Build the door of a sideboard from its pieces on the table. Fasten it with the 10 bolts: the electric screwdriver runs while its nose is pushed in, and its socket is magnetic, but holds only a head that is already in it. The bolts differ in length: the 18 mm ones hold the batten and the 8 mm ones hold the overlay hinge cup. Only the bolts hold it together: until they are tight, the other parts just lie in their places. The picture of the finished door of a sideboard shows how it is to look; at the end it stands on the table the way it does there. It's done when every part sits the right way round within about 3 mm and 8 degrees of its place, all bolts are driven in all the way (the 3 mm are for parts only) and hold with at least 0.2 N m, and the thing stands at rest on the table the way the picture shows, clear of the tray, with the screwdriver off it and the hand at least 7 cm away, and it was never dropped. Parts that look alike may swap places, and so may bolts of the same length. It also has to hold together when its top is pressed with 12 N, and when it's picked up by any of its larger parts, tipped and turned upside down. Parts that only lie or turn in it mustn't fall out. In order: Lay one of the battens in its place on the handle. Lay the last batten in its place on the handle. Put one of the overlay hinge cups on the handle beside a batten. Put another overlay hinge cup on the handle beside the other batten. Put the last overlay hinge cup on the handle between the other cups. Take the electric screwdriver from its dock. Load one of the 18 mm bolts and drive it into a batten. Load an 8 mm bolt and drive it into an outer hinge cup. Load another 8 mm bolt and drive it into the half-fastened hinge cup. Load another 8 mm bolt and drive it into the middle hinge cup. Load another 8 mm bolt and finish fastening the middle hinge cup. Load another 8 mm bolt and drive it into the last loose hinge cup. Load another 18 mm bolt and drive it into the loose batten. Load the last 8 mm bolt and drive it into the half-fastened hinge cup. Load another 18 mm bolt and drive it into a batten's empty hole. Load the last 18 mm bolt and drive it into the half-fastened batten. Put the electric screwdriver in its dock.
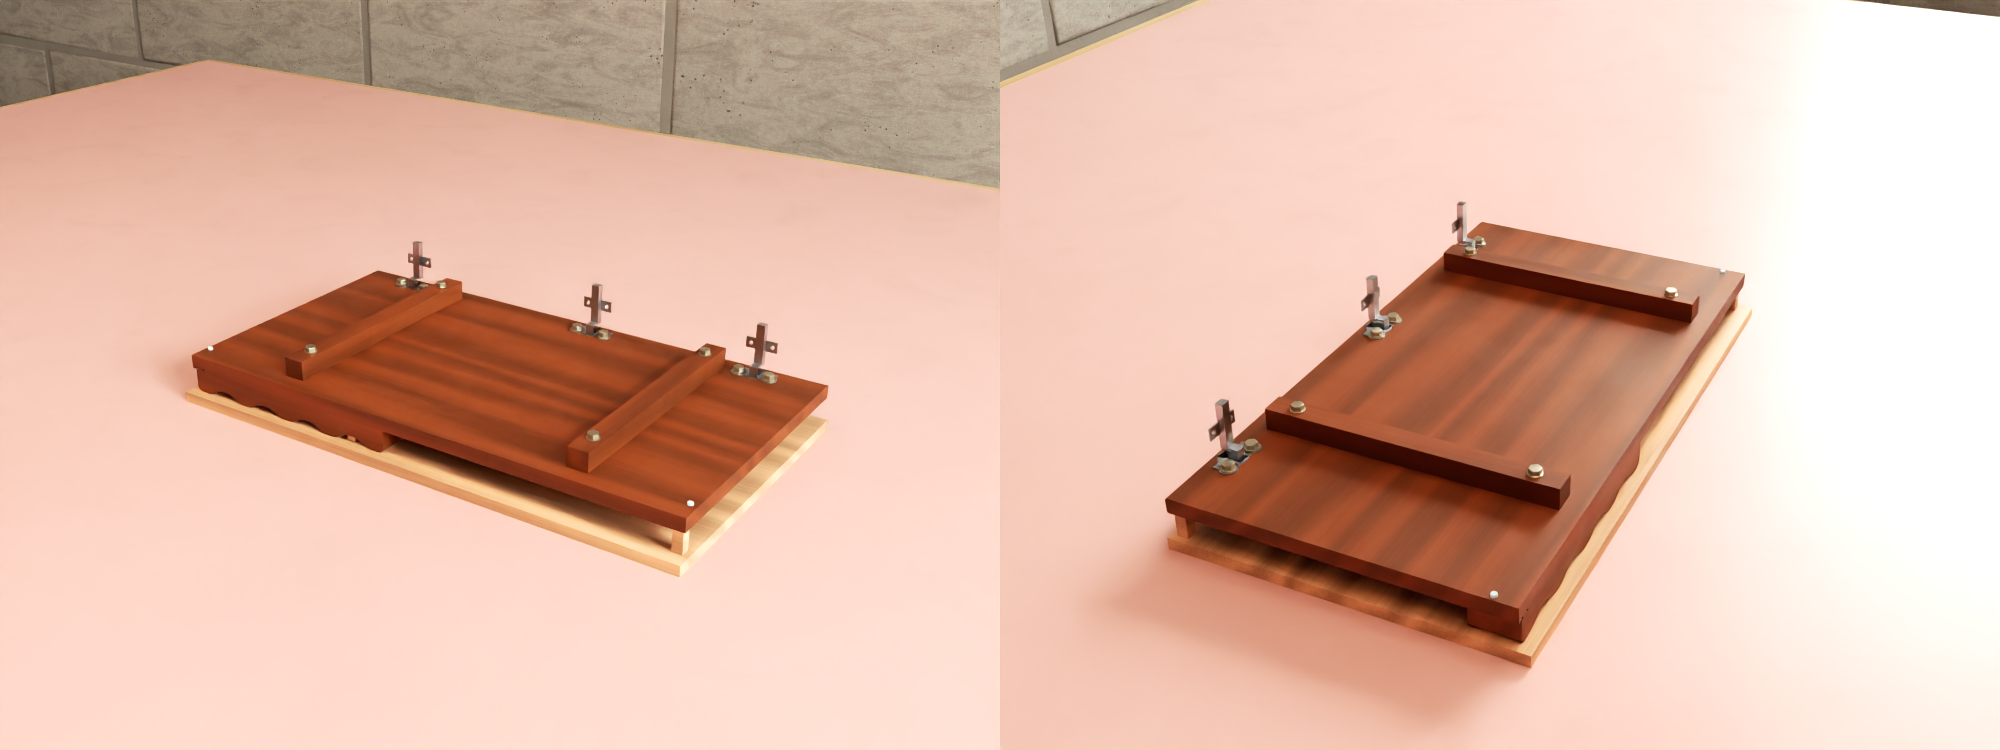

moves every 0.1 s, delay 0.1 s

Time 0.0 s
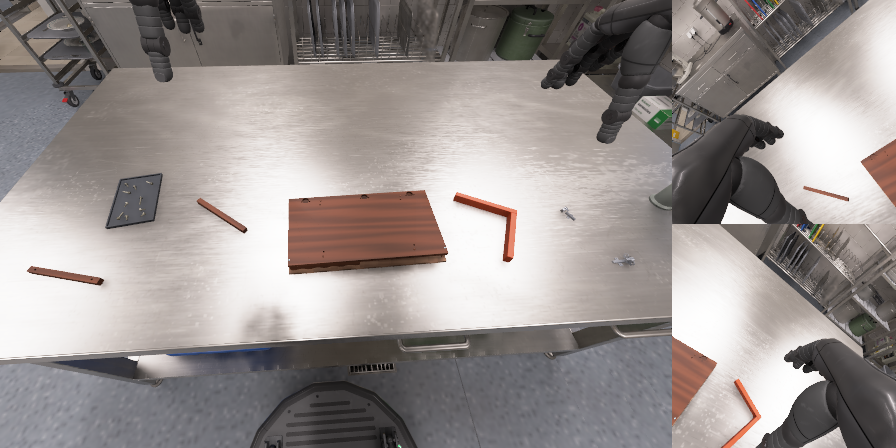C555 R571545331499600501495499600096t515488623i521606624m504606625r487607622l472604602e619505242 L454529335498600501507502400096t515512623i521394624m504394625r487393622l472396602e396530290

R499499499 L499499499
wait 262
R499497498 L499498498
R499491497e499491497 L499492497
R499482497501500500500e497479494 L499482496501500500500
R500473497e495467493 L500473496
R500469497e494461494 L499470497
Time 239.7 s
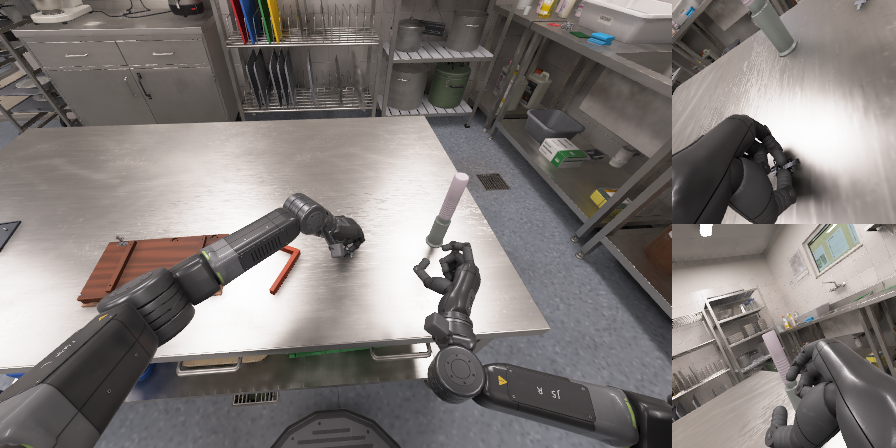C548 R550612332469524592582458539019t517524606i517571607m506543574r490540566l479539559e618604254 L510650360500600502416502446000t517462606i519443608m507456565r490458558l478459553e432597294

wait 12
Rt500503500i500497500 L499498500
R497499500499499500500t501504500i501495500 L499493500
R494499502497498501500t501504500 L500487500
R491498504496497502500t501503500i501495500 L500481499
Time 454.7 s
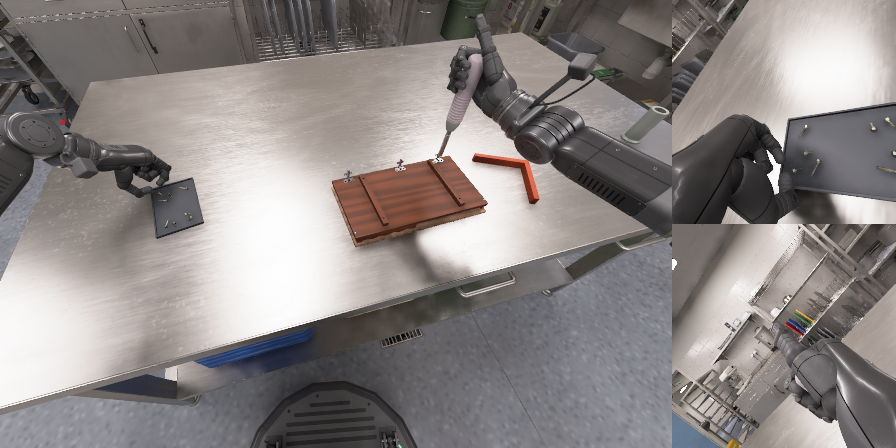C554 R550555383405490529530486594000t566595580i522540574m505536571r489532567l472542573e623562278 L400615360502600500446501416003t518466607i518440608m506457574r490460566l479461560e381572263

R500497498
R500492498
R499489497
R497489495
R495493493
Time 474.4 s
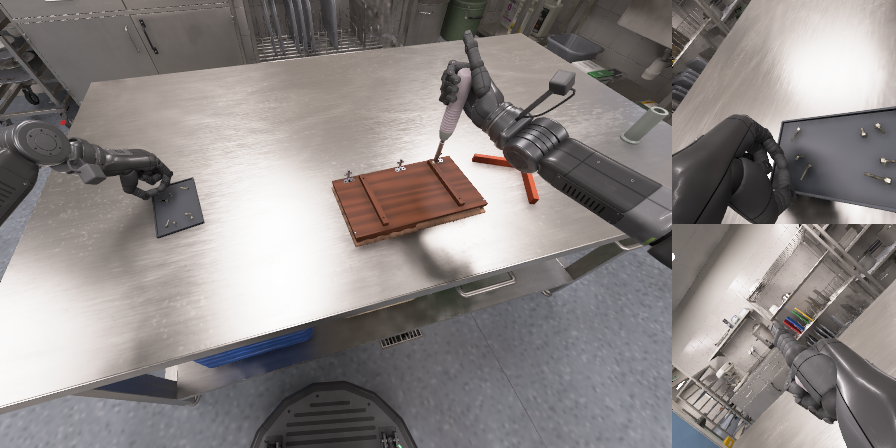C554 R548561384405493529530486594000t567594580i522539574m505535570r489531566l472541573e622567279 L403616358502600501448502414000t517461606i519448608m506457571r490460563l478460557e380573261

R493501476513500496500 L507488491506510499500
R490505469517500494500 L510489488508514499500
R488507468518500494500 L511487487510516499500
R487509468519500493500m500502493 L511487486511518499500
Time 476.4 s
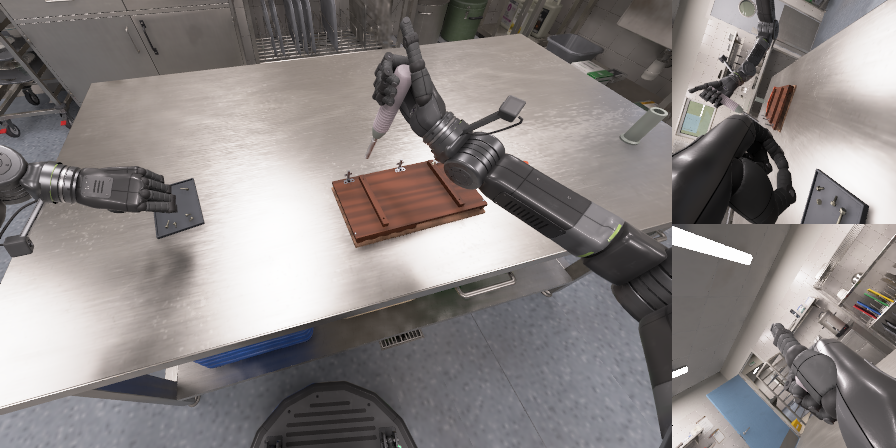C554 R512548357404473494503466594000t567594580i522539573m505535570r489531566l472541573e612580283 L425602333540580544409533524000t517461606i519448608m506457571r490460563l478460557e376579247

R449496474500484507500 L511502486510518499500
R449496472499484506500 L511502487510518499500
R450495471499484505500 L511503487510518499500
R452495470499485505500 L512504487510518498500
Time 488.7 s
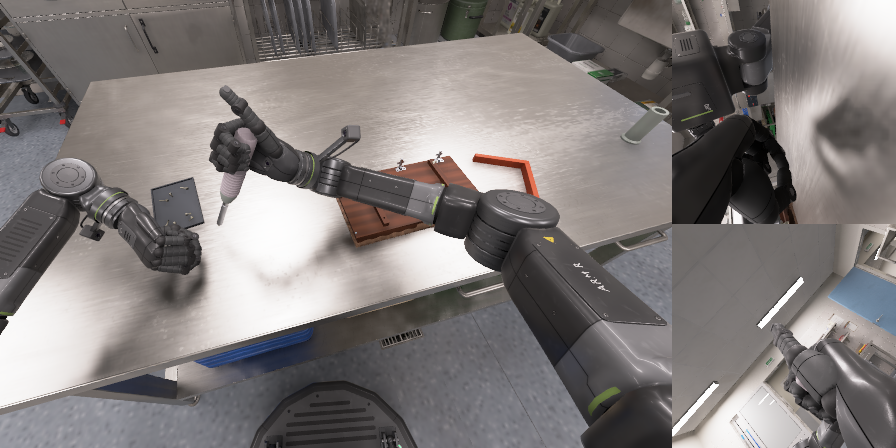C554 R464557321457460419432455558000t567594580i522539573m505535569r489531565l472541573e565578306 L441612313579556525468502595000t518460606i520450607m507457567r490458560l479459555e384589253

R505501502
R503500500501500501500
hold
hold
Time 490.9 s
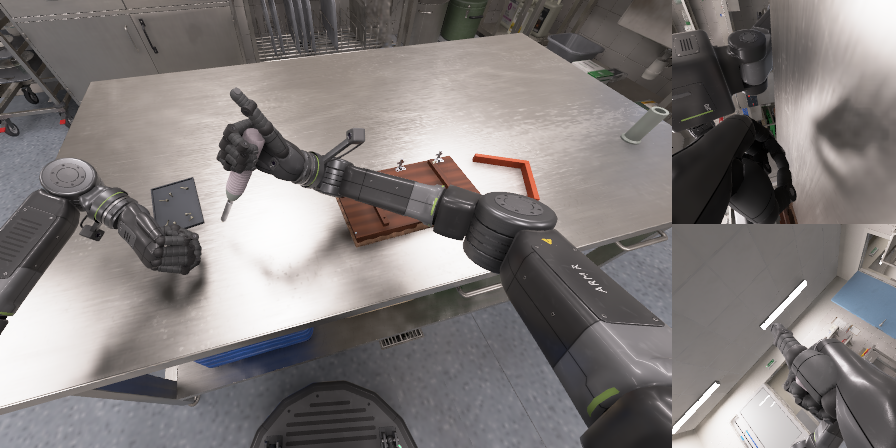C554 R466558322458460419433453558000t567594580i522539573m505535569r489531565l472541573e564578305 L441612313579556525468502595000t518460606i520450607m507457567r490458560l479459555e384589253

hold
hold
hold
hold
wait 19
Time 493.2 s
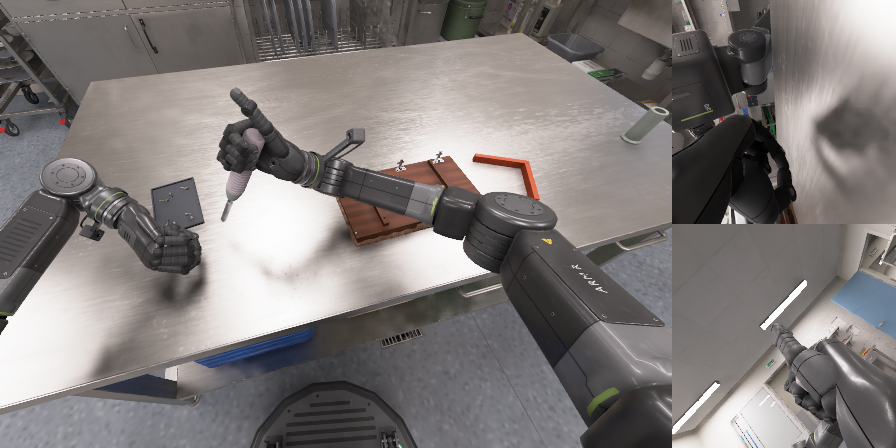C554 R466558322458460419433453558000t567594580i522539573m505535569r489531565l472541573e564578305 L441612313579556525468502595000t518460606i520450607m507457567r490458560l479459555e384589253

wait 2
R501496499 L501499500t500498499
R501491499 L500497503499498501500t500501500i500498500m500500502r500501501l500501501
R503485500501501500500 L499495507497496502500t500505500i499492501m500500505r500502503l500500502
R509479503500503499500 L497493511495494504500t500508502i499488501m500500506r500502504l500500502
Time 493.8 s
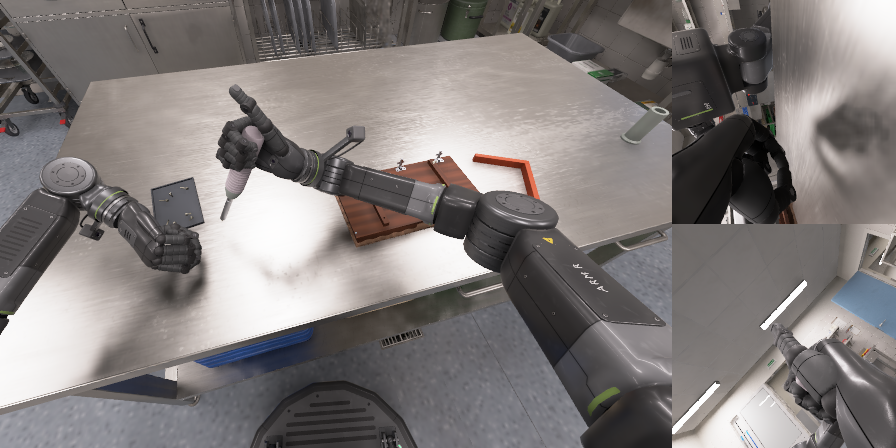C554 R466556322457460419433453558000t567594580i522539573m505535569r489531565l472541573e565577306 L440612315578558526466504594000t518461606i520447607m507457569r490459561l479460555e385588254

R517476509500507498500 L496492514493492506500t500507501i498490501m500500505l500500502
R529475516499511496500 L493490519492489507500r500500502l500500502
R539477522498514495500 L491489521490487508500r500500502
R545479526497516494500 L490489523489486509500l500500501
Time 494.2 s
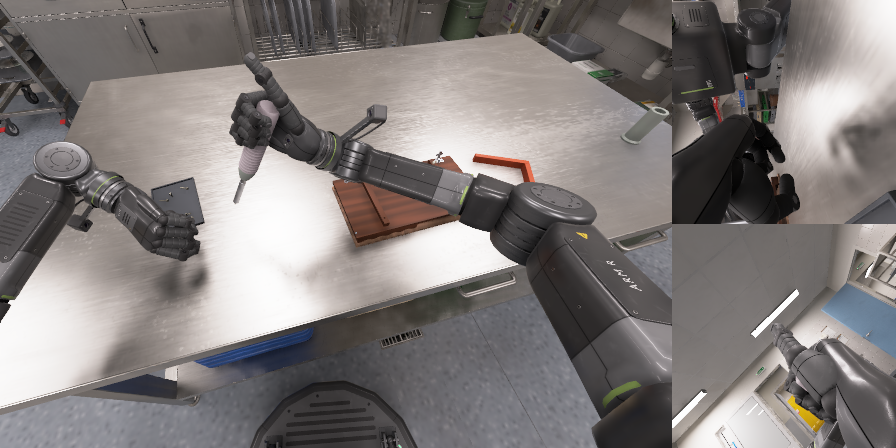C554 R475547328445461426439458567000t567594580i522539573m505535569r489531565l472541573e579573305 L437609322568567529453510588006t518468607i518437608m507457574r490460565l478460558e386586259

R546480527497517494500 L490490523489486509500l500501501
R547480527497518494500 L489491523489486509500r500499501
R547482526497518494500 L488492522489485509500
R548485526497518493500 L488493521489485508500l501500501
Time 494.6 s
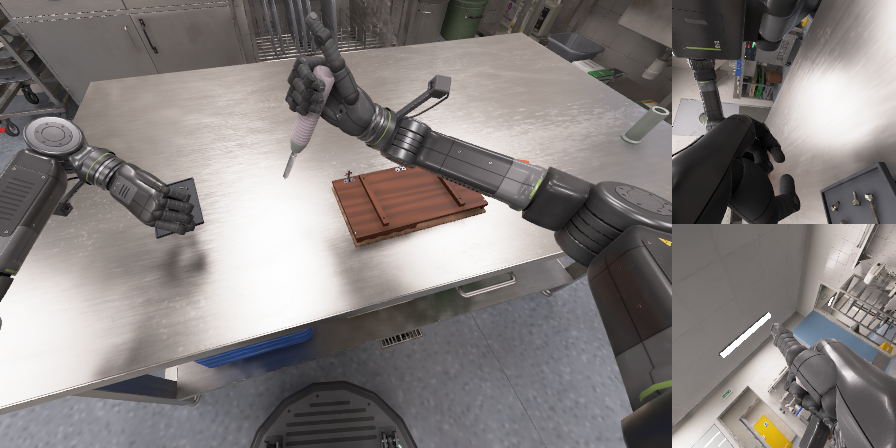C554 R490541339428463441452465580000t567594580i522539573m505535569r489531565l472541573e593569301 L433606331556578529438516577007t518469607i518437608m507457574r490460566l478461559e387583264

R548487526497518493500m500503493 L487494520489484508500
R548490526497519493500 L488494519489484508500
R548492527497519493500 L489494518489484509500
R547495527497518493500 L489495517490485508500
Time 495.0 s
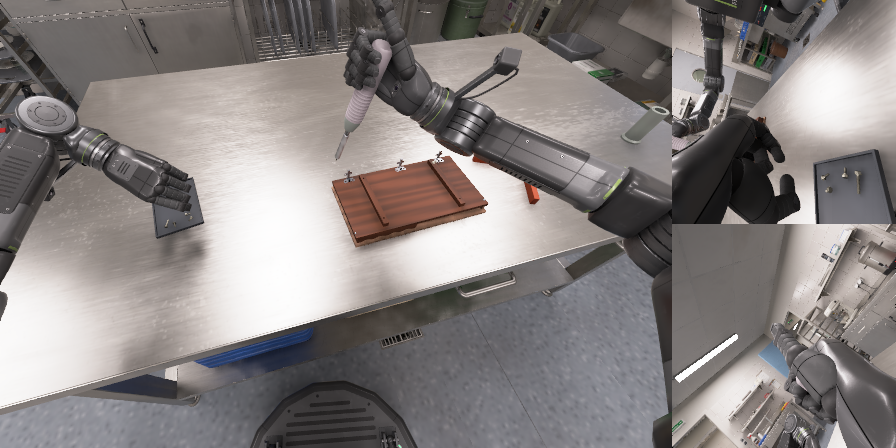C554 R508537350413468463471473592000t567594580i522539573m505535569r489531565l472541573e608564293 L428604339541587526422519559007t518469607i518437608m507457574r490459567l479461560e389578270

R547496529497518493500 L488496517490484508500
R546498528497518493500 L488497517490484507500
R546500528497519493500 L488497517490484507500
R546502526496519493500 L488498516490484507500
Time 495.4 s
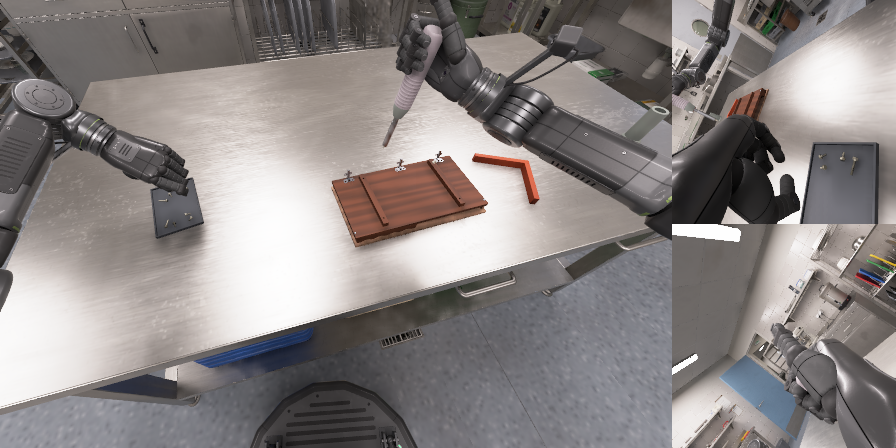C554 R525537363404476487492479598000t567594580i522539573m505534569r489531565l472541573e618559285 L422604346527594520409518538007t518469607i518437608m507457574r490459567l479460560e391574275

R546504526496518493500 L489499515491483507500
R545506526497517493500 L488500513491483507500
R543508526497517493500 L487500512491483507500
R537511523497515494500 L487501511491483506500
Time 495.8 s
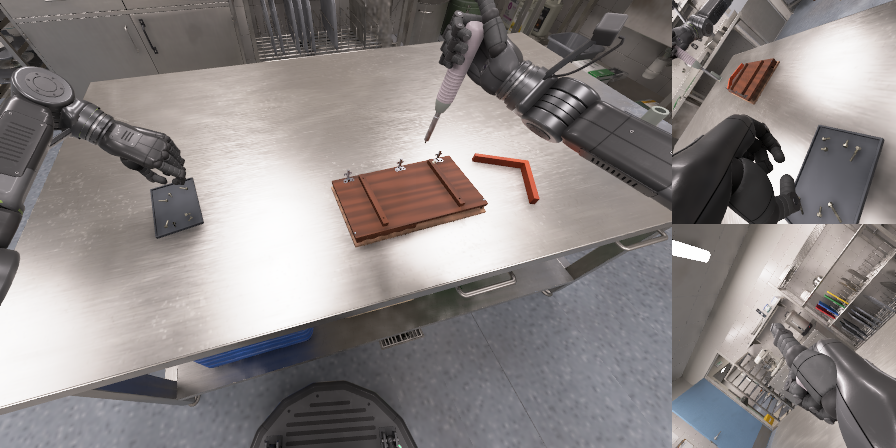C554 R543540375402484512514484598000t567594580i522539573m505534569r489531565l472541573e624557279 L417604353515598512402513514007t518469607i518437608m507457574r490459567l479460560e394570280

R530515519498513495500 L487502510492484506500
R519520512498509496500 L488503509493485505500
R511523506499505498500 L489504508494487505500
R505522501 L491509506495489504500
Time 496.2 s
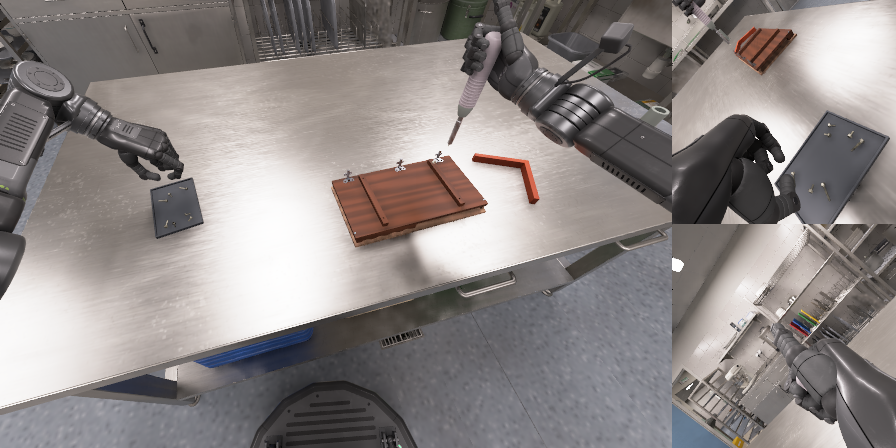C554 R554547383404490527528486595000t566594580i522539573m505534569r489531565l472541573e625558276 L412606357506600503401506492007t518469607i518437608m507457574r490459567l479460560e397566284

R501518498500501499500 L494515503496491503500
R500511498 L496519501
R499506498 L498518499499498501500
L499513499
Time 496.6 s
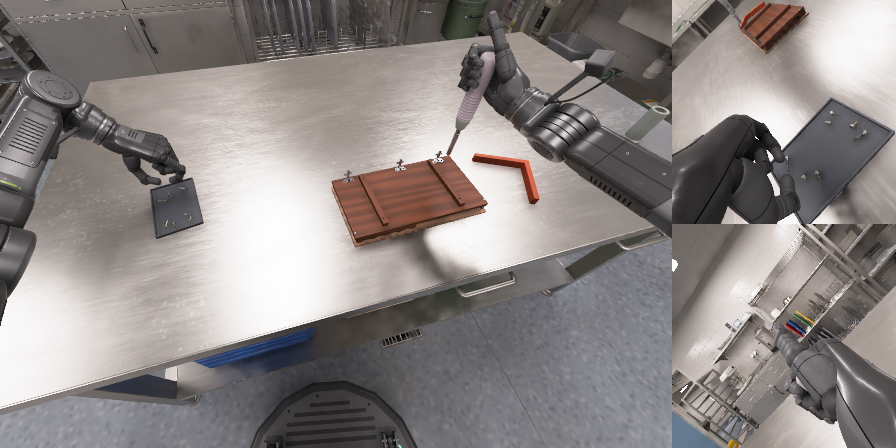C555 R555554383405491529530486594000t566594580i522539573m505534569r489531565l472541573e624563275 L410612359503600498402502481007t518469607i518437608m507457574r490459567l479460560e399566285

R499500499 L500507499
L500502499
hold
hold
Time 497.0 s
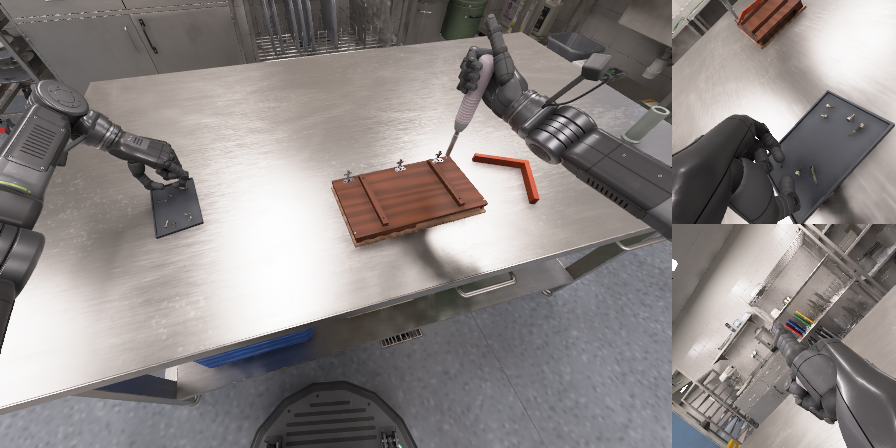C554 R555555383405491529530486594000t566594580i522539573m505534569r489531565l472541573e624564276 L410615359502600498402502481007t518469607i518437608m507457574r490459567l479460560e400567286

hold
hold
hold
hold
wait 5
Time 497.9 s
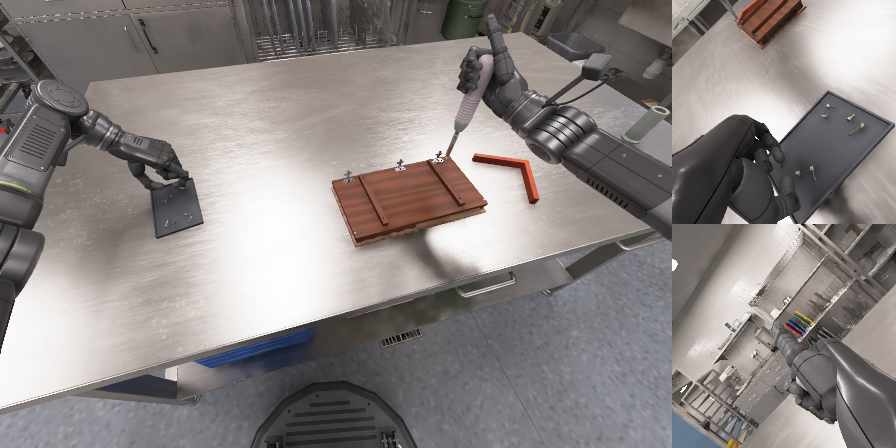C554 R555555383405491528530486594000t566594580i522539573m505534569r489531565l472541573e624564276 L410615359502600498402502481007t518469607i518437608m507457574r490459567l479460560e400567286

hold
hold
hold
hold
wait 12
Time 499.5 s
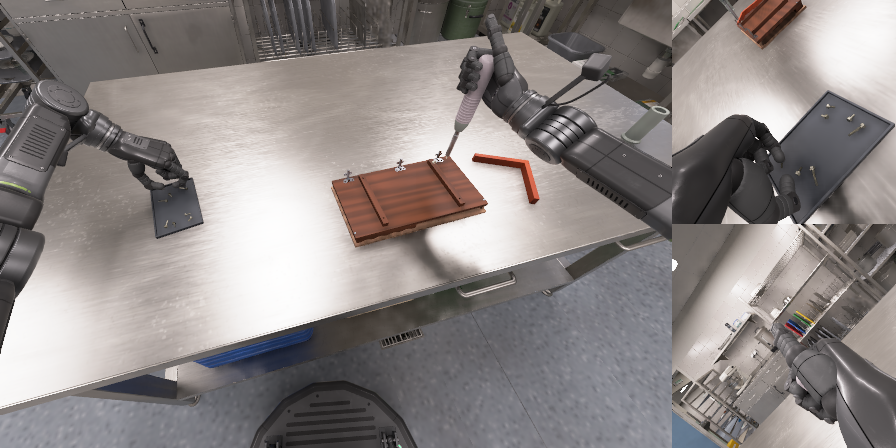C554 R555555383405491529530486594000t566594580i522539573m505534569r489531565l472541573e624564276 L410615359502600498402502481007t518469607i518437608m507457574r490459567l479460560e400567286

hold
hold
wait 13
R498499499
R496500500
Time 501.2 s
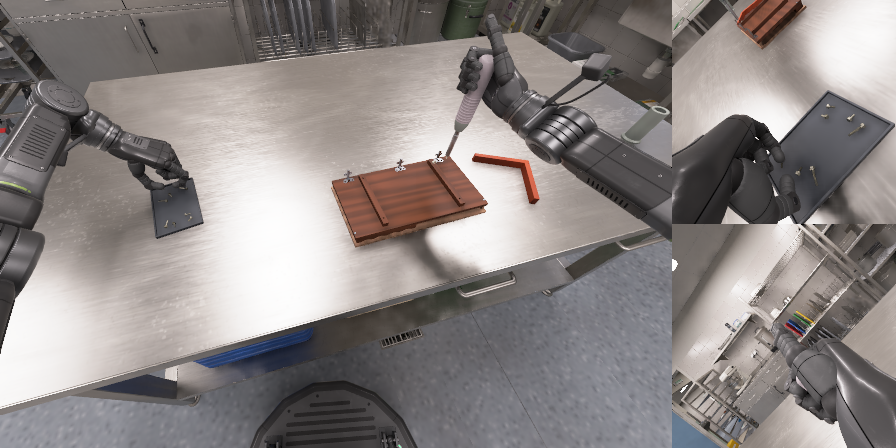C554 R555555383405491529530486594000t566594580i522539573m505534569r489531565l472541573e624564276 L410615359502600498402502481007t518469607i518437608m507457574r490459567l479460560e400567286

R495501501
R496502501
R497503500
R497503499
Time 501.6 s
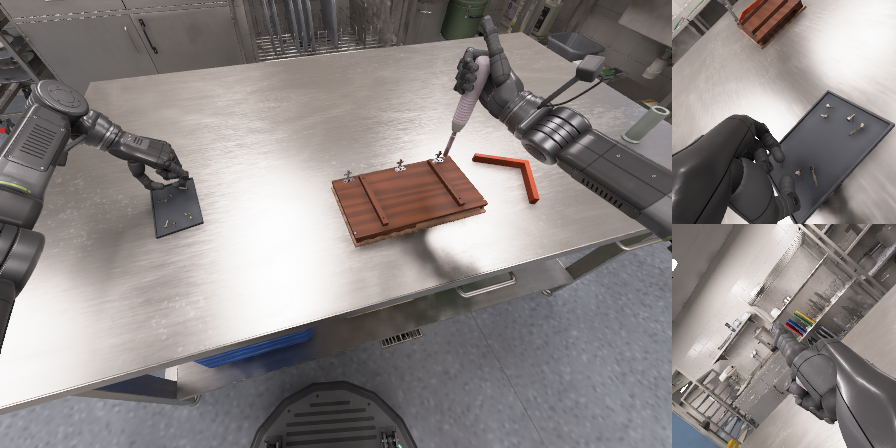C554 R554556384405491529530486594000t566594580i522539573m505534569r489531565l472541573e623565277 L410615359502600498402502481007t518469607i518437608m507457574r490459567l479460560e400567286

R498502499
R499501499
R500500499
R500500498
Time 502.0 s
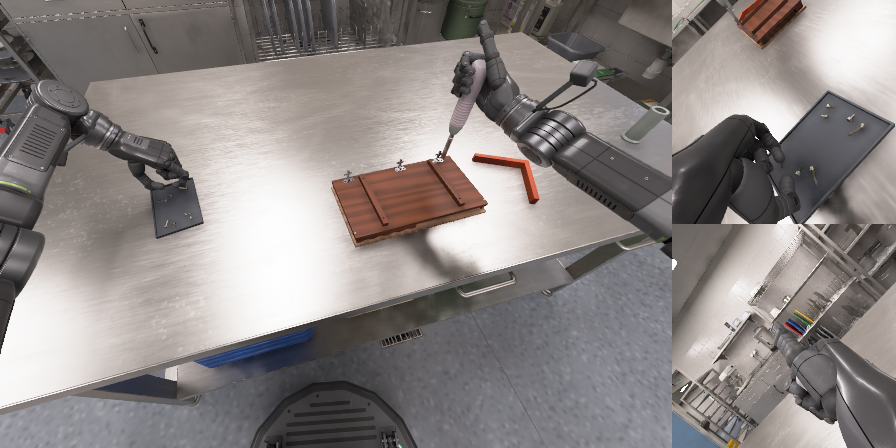C554 R553558384405491529530486594000t566594580i522539573m505534569r489531565l472541573e623566277 L410615359502600498402502481007t518469607i518437608m507457574r490459567l479460560e400567286

R499500498
R499501499
R499500499
R500501499
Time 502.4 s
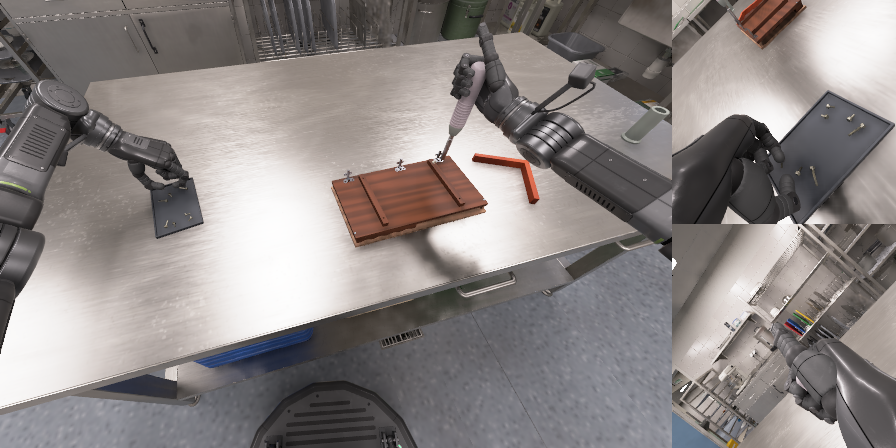C554 R553559384405491529530486594000t566594580i522539573m505534569r489531565l472541573e623566277 L410615359502600498402502481007t518469607i518437608m507457574r490459567l479460560e400567286

R500501498
R500501499
R499498499r500502494
hold
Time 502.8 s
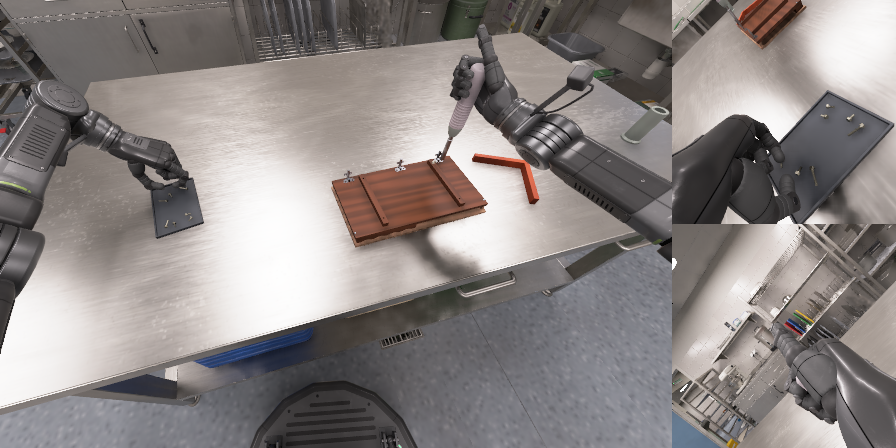C554 R553559384405491528530486594000t566594580i522539573m505534569r489531565l472541573e623567277 L410615359502600498402502481007t518469607i518437608m507457574r490459567l479460560e400567286

R500498499
Rm500503493
hold
hold
hold
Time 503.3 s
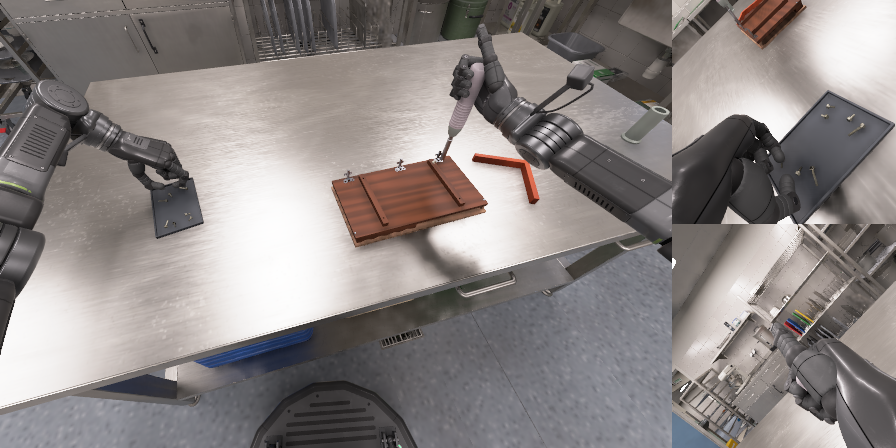C554 R553559384405491529530486594000t566594580i522539573m505534568r489531564l472541573e623566277 L410615359502600498402502481007t518469607i518437608m507457574r490459567l479460560e400567286

hold
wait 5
R500498499
hold
hold
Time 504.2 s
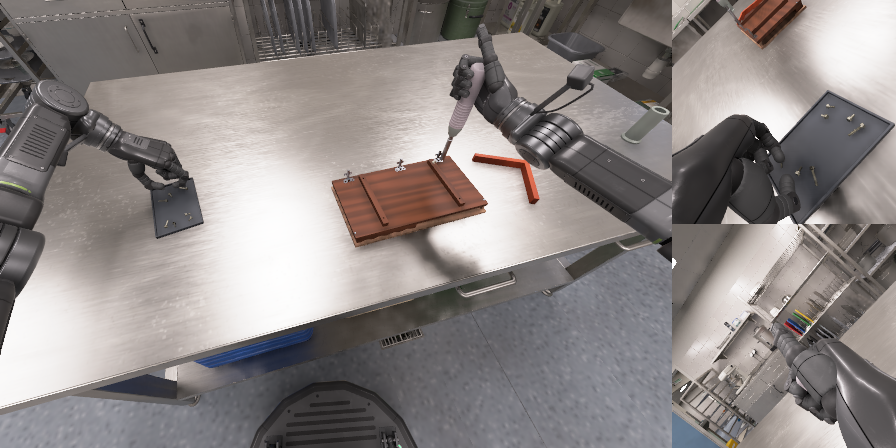C554 R553559384405491529530486594000t566594580i522539573m505534568r489531564l472541573e623566277 L410615359502600498402502481007t518469607i518437608m507457574r490459567l479460560e400567286

R500498499
hold
R500498499
hold
hold
hold
R499498498
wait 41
R499499498
R499501498
R499504498
R498506499
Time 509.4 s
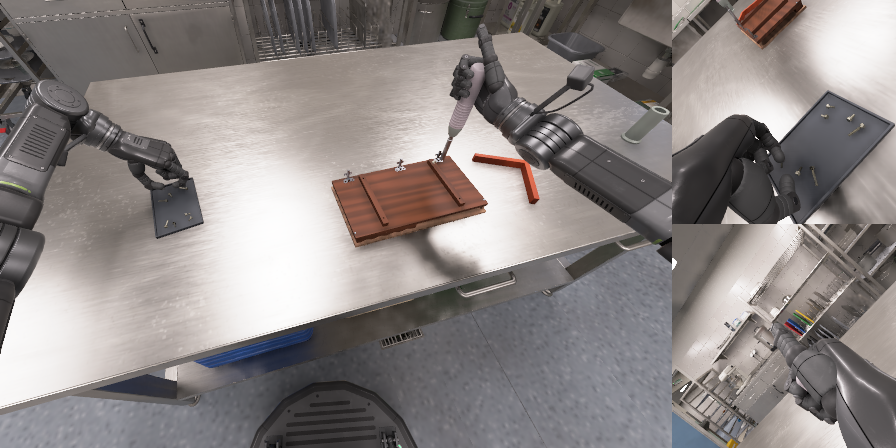C554 R553559384405491528530486594000t567594580i522539573m505534568r489531564l472541572e623567277 L410615359502600498402502481007t518469607i518437608m507457574r490459567l479460560e400567286

R498507500
hold
R498505500
R499504500
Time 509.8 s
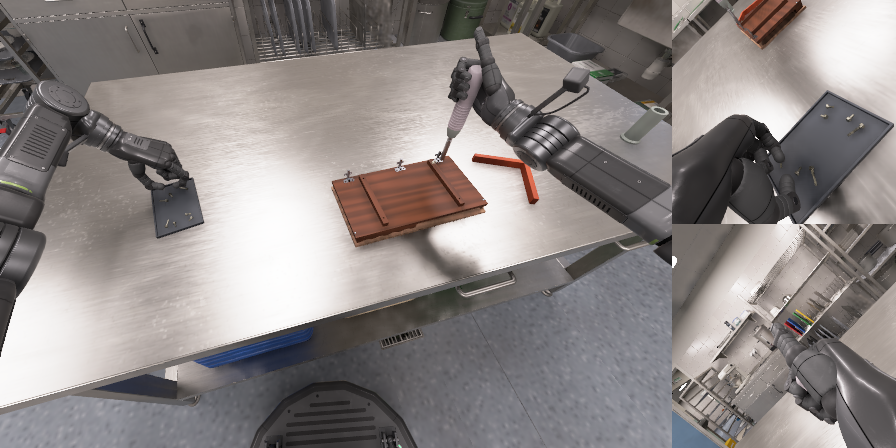C554 R553560385404492528529485594000t567594580i522539573m505534568r489531564l472541572e622567278 L410615359502600498402502481007t518469607i518437608m507457574r490459567l479460560e401567286

hold
hold
hold
hold
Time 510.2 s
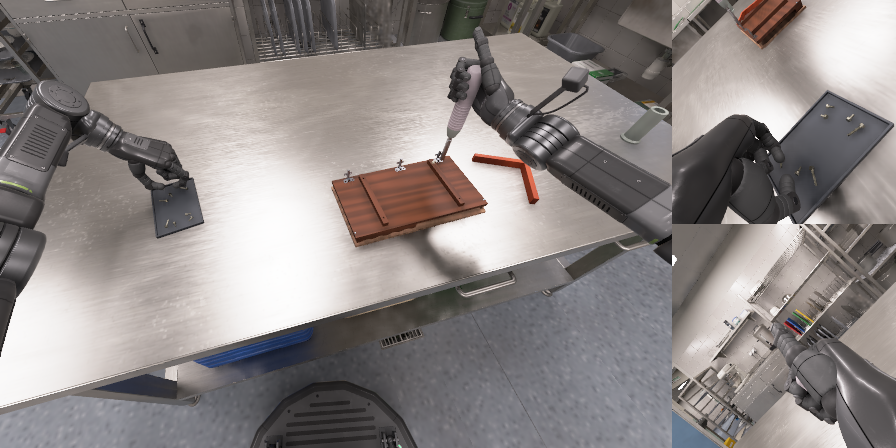C554 R552560385404492528529485594000t567594580i522539573m505534568r489531564l472541572e622567278 L410615359502600498402502481007t518469607i518437608m507457574r490459567l479460560e401567286

hold
R500504500 L500500497
R500505500 L501501494
L501501493
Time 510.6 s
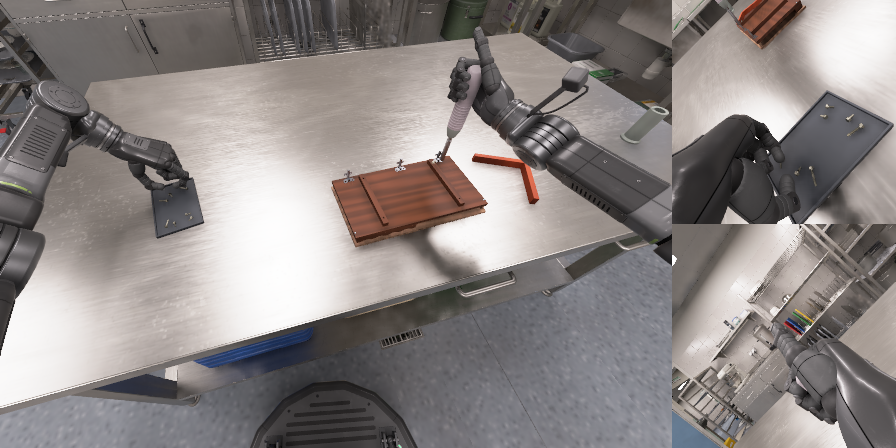C554 R552560385404492528529485594000t567594580i522539573m505534568r489531564l472541572e622567278 L410615359502600498402502481007t518469607i518437608m507457574r490459567l479460560e400567286

L501501493
L501502495
R500505499 L501505496500501500500
L501505497
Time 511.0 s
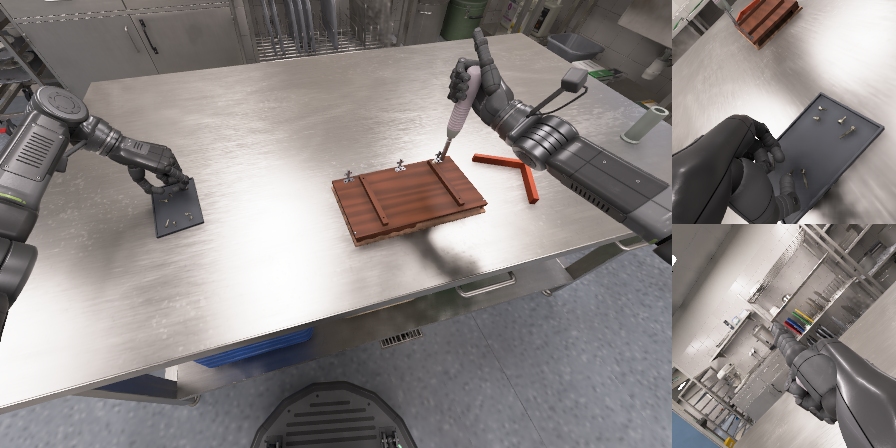C554 R552561385404492528529485594000t567594580i522539573m505534568r489531564l472541572e622567278 L410616357502600498402502481007t518469607i518437608m507457574r490459567l479460560e398570283

L501505498
L500504499
R500505500 L500504499
hold
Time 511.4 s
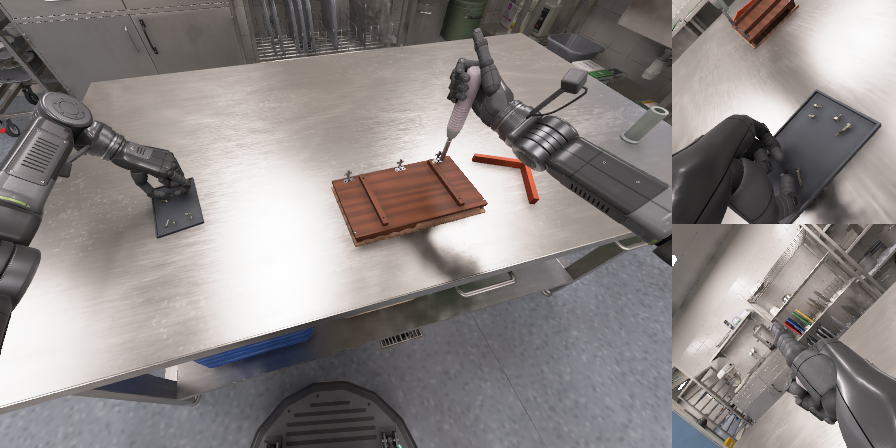C554 R552561385404492528529485594000t567594580i522539573m505534568r489531564l472541572e622567278 L410619356502600498402502482007t518469607i518437608m507457574r490459567l479460560e398571283

L501502499
L501502499
R500505500 L500499499
hold
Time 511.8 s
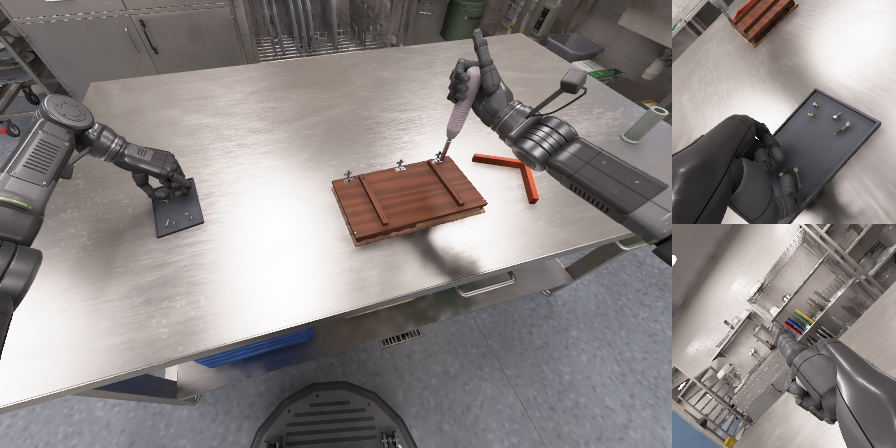C554 R552561385404492528529485594000t567594580i522539573m505534568r489531564l472541572e622567278 L410619356502600498402502482006t518468607i518438608m507457574r490459567l479460560e398572283

hold
hold
hold
hold
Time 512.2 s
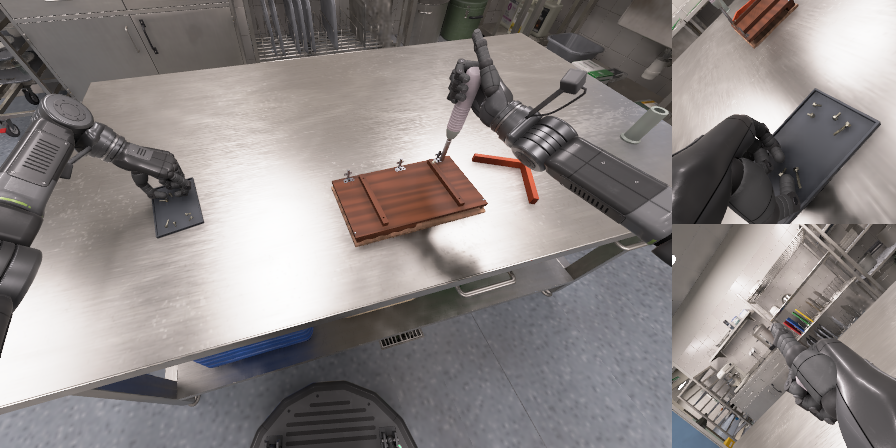C554 R552561385404492528529485594000t567594580i522539573m505534568r489531564l472541572e622567278 L410619356502600498402502482007t518469607i518438608m507457574r490459567l479460560e398571283

R500505499 Lt500495500i501505500
hold
Ri500501494m500503493r499503494l500500498 Li501505500
R500505500 Li500505500
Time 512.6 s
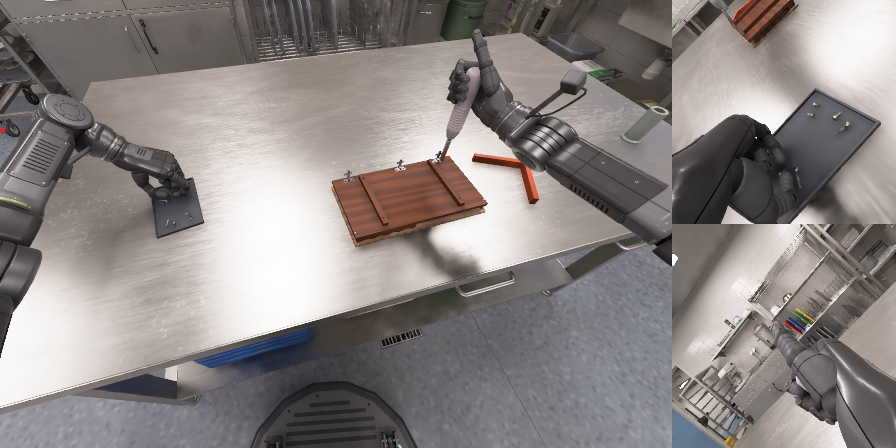C554 R552561384404492528529485595000t567594580i522539573m505534568r489531564l472541572e622567278 L410619356502600498402502482000t518464607i519442608m507457574r490459567l479460560e398571283

L500500500i500505500
Lt499499500i500505500
L500497499t500498500i501504500
R500506500 L500497499t500497500
